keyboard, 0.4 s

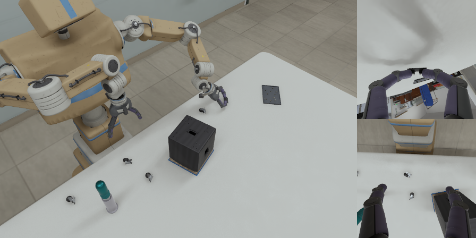R -234 832 680, 0 100 0, 74 0 67, 126, tips 0 -74 146, 0 74 147. L 244 1015 1003, 66 73 20, -2 -25 97, 18, tips 0 19 130, 0 -16 130. Base. Camera 1038, -1 76 65, 100 2 0

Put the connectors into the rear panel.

L> d13 r13 s1 i26 e21 j7 x15
